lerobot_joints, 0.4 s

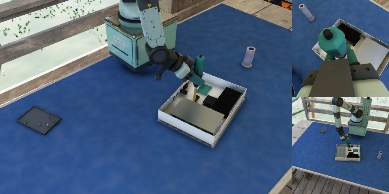R joints 42 46 15 134 -92 -38 1, 371 -40 141, 37 65 -66, 87 -50 0, 38. Camera 876 -760 830, -55 49 -68, 67 74 0
{"j1.pos": 41.8, "j2.pos": 46.2, "j3.pos": 15.0, "j4.pos": 134.3, "j5.pos": -92.2, "j6.pos": -37.6, "j7.pos": 1.1, "grip.pos": 41}

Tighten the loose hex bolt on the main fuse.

{"j1.pos": 41.8, "j2.pos": 47.0, "j3.pos": 15.0, "j4.pos": 134.1, "j5.pos": -91.4, "j6.pos": -37.5, "j7.pos": 0.0, "grip.pos": 30}
